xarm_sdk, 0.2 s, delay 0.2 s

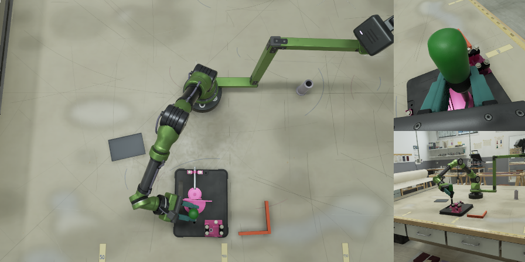R 504 -40 164, 23 81 -53, 96 -26 1, 36. Camera 417 -34 1364, -18 1 -98, 0 100 1
arm.set_servo_cartesian([504.3, -40.2, 164.0, 179.3, -57.7, 75.3])
arm.set_gripper_position(322)

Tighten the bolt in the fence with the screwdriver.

arm.set_servo_cartesian([503.4, -39.3, 158.5, 180.0, -57.7, 75.0])
arm.set_gripper_position(184)
